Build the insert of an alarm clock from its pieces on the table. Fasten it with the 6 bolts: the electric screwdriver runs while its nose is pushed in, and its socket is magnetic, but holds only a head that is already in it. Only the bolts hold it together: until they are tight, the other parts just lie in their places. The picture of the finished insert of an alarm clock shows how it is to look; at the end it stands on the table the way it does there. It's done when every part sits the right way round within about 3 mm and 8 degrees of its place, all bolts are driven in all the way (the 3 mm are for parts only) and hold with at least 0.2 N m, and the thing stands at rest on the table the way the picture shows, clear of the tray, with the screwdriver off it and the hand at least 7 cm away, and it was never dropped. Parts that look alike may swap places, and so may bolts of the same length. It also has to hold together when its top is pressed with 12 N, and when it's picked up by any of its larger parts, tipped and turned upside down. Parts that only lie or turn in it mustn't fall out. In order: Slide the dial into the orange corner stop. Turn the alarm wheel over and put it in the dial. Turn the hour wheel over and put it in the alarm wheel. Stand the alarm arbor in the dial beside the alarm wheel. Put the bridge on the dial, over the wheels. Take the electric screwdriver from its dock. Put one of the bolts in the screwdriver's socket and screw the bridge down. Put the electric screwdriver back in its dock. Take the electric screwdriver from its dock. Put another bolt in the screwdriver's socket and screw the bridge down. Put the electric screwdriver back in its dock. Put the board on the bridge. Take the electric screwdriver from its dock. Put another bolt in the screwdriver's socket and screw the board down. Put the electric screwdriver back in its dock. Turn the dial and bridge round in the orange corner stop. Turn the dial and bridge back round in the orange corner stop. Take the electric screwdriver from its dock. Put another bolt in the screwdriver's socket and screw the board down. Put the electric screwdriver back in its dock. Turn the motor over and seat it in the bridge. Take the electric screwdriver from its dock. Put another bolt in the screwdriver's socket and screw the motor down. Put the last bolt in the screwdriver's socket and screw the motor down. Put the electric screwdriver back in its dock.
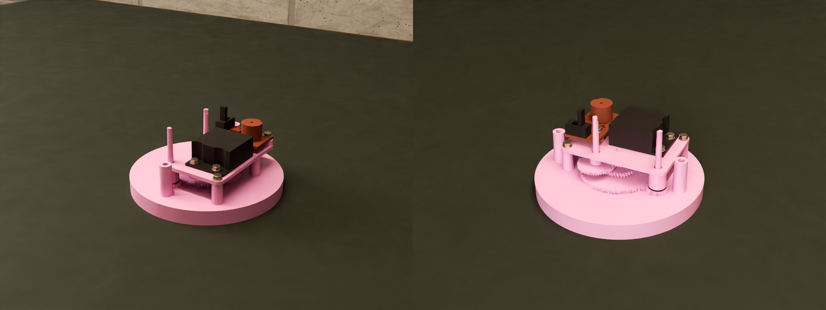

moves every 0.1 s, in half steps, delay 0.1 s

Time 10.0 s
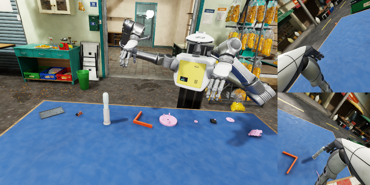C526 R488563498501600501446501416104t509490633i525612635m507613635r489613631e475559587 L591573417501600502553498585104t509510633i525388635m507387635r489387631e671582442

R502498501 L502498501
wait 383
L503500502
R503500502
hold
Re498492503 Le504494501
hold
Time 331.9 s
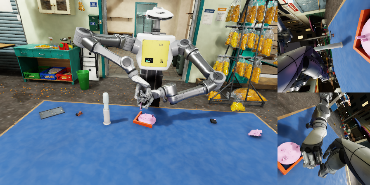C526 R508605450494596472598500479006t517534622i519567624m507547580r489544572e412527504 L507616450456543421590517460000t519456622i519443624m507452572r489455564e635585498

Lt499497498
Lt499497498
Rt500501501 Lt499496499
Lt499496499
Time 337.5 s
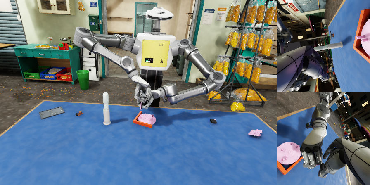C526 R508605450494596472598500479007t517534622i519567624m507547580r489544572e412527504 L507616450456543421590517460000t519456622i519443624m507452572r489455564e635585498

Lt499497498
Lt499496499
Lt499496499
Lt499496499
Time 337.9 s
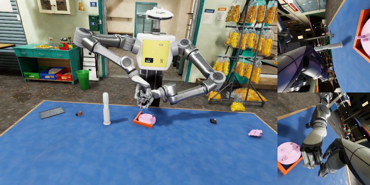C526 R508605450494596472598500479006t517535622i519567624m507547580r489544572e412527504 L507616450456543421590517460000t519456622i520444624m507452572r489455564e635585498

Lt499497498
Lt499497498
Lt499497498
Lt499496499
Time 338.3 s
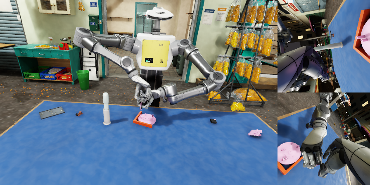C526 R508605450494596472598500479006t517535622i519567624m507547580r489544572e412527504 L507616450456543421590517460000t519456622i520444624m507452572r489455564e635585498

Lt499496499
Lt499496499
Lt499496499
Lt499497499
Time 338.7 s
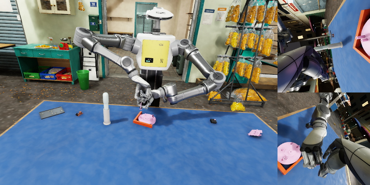C526 R508605450494596472598500479006t517535622i519567624m507547580r489544572e412527504 L507616450456543421590517460000t519456622i519443624m507452572r489455564e635585498

Lt499497498
Lt499497498
Lt499497498
Lt499496499
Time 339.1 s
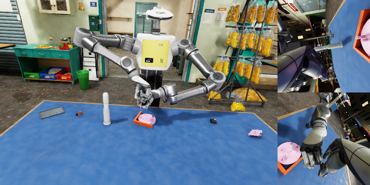C526 R508605450494596472598500479006t517535622i519567624m507547580r489544572e412527504 L507616450456543421590517460000t519456622i520444624m507452572r489455564e635585498

Lt499496499
Lt499496499
Lt499496499
Lt499497498
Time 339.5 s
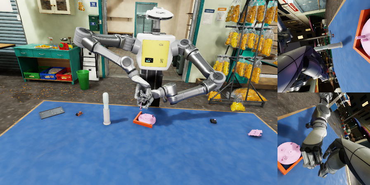C526 R508605450494596472598500479006t517535622i519567624m507547580r489544572e412527504 L507616450456543421590517460000t519456622i519443624m507452572r489455564e635585498

Lt499497498
Lt499497498
Lt499496499
Lt499496499
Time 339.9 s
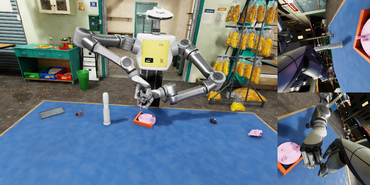C526 R508605450494596472598500479006t517535622i519567624m507547580r489544572e412527504 L507616450456543421590517460000t519456622i520444624m507452572r489455564e635585498

Lt499496499
Lt499496499
Lt499497498
Lt499497498
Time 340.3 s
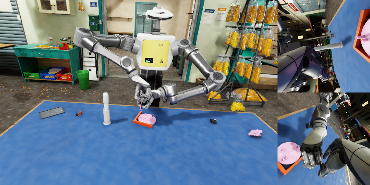C526 R508605450494596472598500479006t517535622i519567624m507547580r489544572e412527504 L507616450456543421590517460000t519456622i519443624m507452572r489455564e635585498

Lt499497498
Lt499496499
Lt499496499
Lt499496499
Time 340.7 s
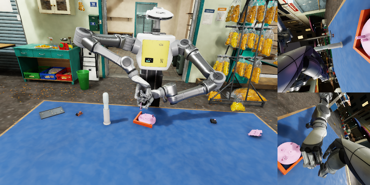C526 R508605450494596472598500479006t517535622i519567624m507547580r489544572e412527504 L507616450456543421590517460000t519456622i520444624m507452572r489455564e635585498

Lt499496499
Lt499497498
Lt499497498
Lt499497498
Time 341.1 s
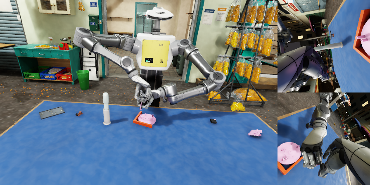C526 R508605450494596472598500479006t517535622i519567624m507547580r489544572e412527504 L507616450456543421590517460000t519456622i519443624m507452572r489455564e635585498

Lt499496499
Lt499496499
Lt499496499
Lt499496498
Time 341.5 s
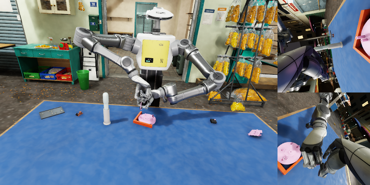C526 R508605450494596472598500479006t517535622i519567624m507547580r489544572e412527504 L507616450456543421590517460000t519456622i519443624m507452572r489455564e635585498

Lt499497498
Lt499497498
Lt499496499
Lt499496499
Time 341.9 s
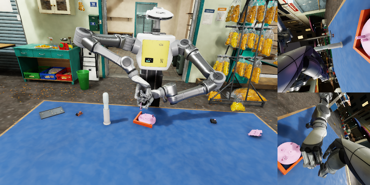C526 R508605450494596472598500479006t517535622i519567624m507547580r489544572e412527504 L507616450456543421590517460000t519456622i520444624m507452572r489455564e635585498

Lt499496499
Lt499497498
Lt499497498
Lt499497498
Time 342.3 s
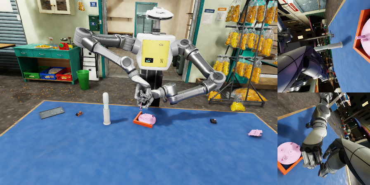C526 R508605450494596472598500479006t517535622i519567624m507547580r489544572e412527504 L507616450456543421590517460000t519456622i519443624m507452572r489455564e635585498

Lt499496499
Lt499496499
Lt499496499
Lt499496499
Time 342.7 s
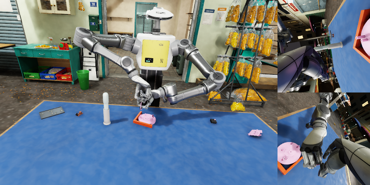C526 R508605450494596472598500479006t517535622i519567624m507547580r489544572e412527504 L507616450456543421590517460000t519456622i519444624m507452572r489455564e635585498

R503496500 Lt499496499
R505490493 Lt499497498
R506484485 Lt499497498
R506480477 Lt499497498
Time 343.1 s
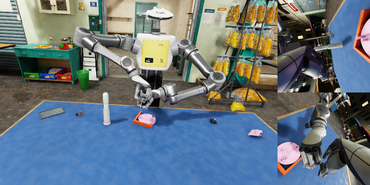C526 R509604449494596472598500479006t517535622i519567624m507547580r489544572e413526504 L507616450456543421590517460000t519456622i519443624m507452572r489455564e635585498

R506478475501502498500 Lt499496499
R507478476502504497500 Lt499496499
R512480479505508493500 L500498500t499496499
R519482484507514490500 L500496497497498500500t499497498
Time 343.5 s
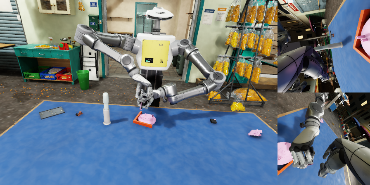C526 R510600443494596473598499478006t517535622i519567624m507547580r489544572e416522502 L507616450456543421590517460000t519456622i519443624m507452572r489455564e635585498

R521484488509522487500 L501492491493494500500t499497498
R525486493511528481500 L506486485487490498500t499497498
R525486496512528479500 L509482477480486498500t499496499
R525488496514528480500 L512480469473482496500t499496499e491492491
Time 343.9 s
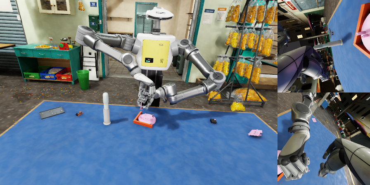C526 R515597441501598480593492463006t517535622i519567624m507547580r489544572e417525501 L507615447460539417592515463000t519456622i520444624m507452572r489455564e635584497

R525490496514530480500 L516478467472478495500t499496499
R525490493512530479500 L517476465472476495500t499496499
R525490493512528479500 L519476469473476493500t499496499e486482485
R526490494512528479500 L523474470472476491500t499497498
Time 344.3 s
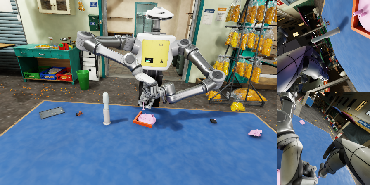C526 R520595439512599490580484442006t517535622i519567624m507547580r489544572e416533499 L511610439474523406597506475000t519456622i520444624m507452572r489455564e633582495

R526490494514528480500 L527476472476476488500t499497498
R526492494514528480500 L527478475478474487500t499497498
R525490496512530479500 L529478479478472487500t499496499
R524490497511530481500 L531480483479472485500t499496499
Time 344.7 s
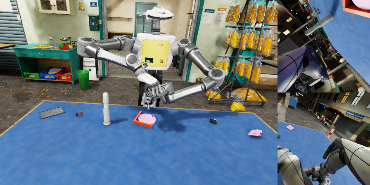C526 R526593438526597497563481425006t517535622i519567624m507547580r489544572e418541498 L517604432493506400600494493000t519456622i520444624m507452572r489455564e630578492

R526490498514528480500 L535482485481472485500t499496499
R528490498514528480500 L538482488483472483500t499496498
R529490496512528479500 L541484490484472481500t499496498e487494491
R525492496512528479500e520538492 L541486490487472481500t499496498
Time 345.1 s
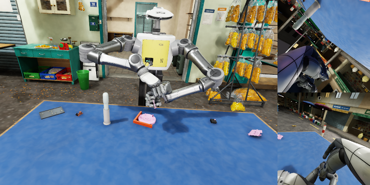C526 R532591437539592500542482411006t517535622i519567624m507547580r489544572e420550497 L525600428513491401598483514000t519456622i520444624m507452572r489455564e628578491

R525492496514528480500 L541486494489470480500t499496499
R525490496513530482500 L543488501489470480500t499496499
R524492497513530482500 L544492507490470479500t499496498
R527492497514528480500 L544492507493470478500t499496498
